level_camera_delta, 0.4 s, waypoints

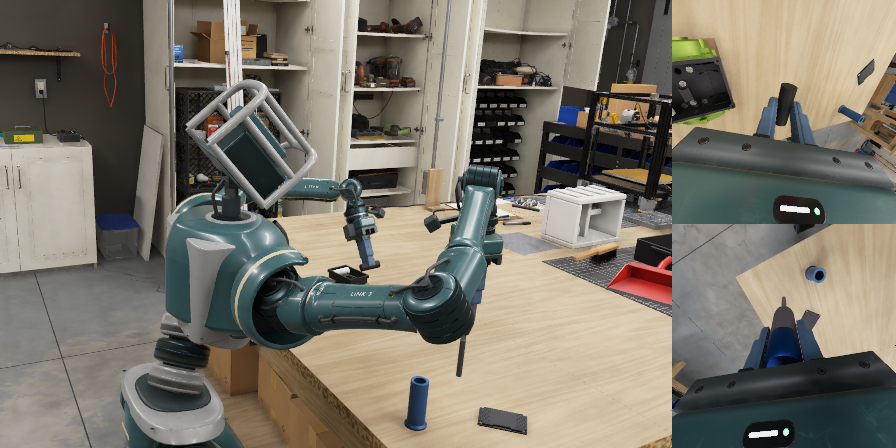R 273 448 1138, 0 100 0, -32 0 95, 35. L 125 604 1719, 28 88 -38, 35 -46 -82, 19. Base. Camera 795, 2 28 96, 100 -6 0

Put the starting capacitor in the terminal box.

R500499500500500500465 L468519568491474492494 B500500500
